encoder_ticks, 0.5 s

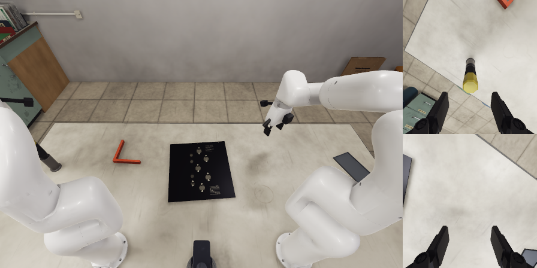R joints -54 9 55 124 -10 51 -23, 529 -329 151, 0 0 -100, 50 -86 0, 70. L joints -22 6 -26 103 3 71 79, 408 700 272, 1 0 -100, -79 -62 -1, 70. Camera -82 0 806, 66 0 -75, 0 -100 0
1435,2150,2678,3459,1940,2630,1786,70,1793,2119,1754,3219,2087,2858,2947,70

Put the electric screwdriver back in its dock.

done
